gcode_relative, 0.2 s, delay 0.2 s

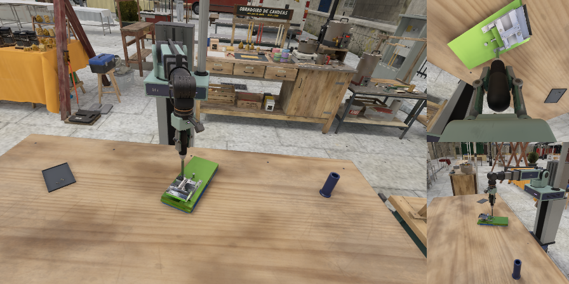R 612 140 201, 2 -2 -100, 69 -72 3, 31. Base. Camera 1277 225 686, -82 4 -57, -1 100 8

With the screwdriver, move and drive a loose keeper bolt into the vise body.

G91 G1 X0.0 Y0.0 Z0.0 A0.0 B0.0 C0.0 S0.0
